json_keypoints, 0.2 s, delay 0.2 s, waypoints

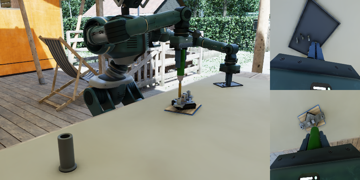R 437 -83 201, 1 0 -100, 0 -100 0, 31. L 447 453 15, 0 0 -100, 98 -22 0, 3. Base. Camera 1005 -1003 379, -65 71 -26, 74 67 -1
{"right": {"points": [435.8, -82.6, 321.5, 436.8, -57.3, 201.4, 436.8, -108.8, 201.6]}, "left": {"points": [447.3, 452.5, 135.0, 458.3, 450.1, 15.0, 436.2, 455.2, 15.0]}, "base": [0.0, 0.0, 0.000]}

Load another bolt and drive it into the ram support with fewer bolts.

{"right": {"points": [435.9, -82.5, 322.4, 436.2, -72.9, 202.4, 436.2, -92.9, 202.4]}, "left": {"points": [448.3, 453.2, 134.5, 458.0, 450.6, 14.5, 438.3, 455.3, 14.5]}, "base": [0.0, 0.1, 0.000]}
